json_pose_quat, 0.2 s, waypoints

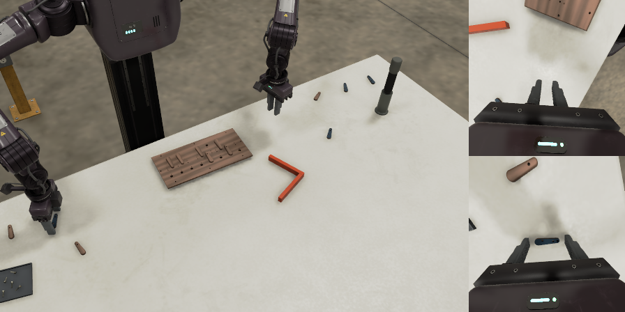R 399 -448 13, 0 0 -100, -90 43 0, 72. L 390 327 91, 0 -1 -100, -98 -18 0, 21. Base. Camera 1348 -391 1148, -58 34 -74, 51 86 0
{"right": {"position": [0.399, -0.448, 0.013], "rotation": [0.000, -0.532, 0.847, 0.001], "gripper": 0.072}, "left": {"position": [0.390, 0.327, 0.091], "rotation": [0.001, 0.767, -0.642, 0.003], "gripper": 0.021}, "base": [0.000, 0.000, 0.000]}

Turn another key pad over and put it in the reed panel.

{"right": {"gripper": 0.025}}
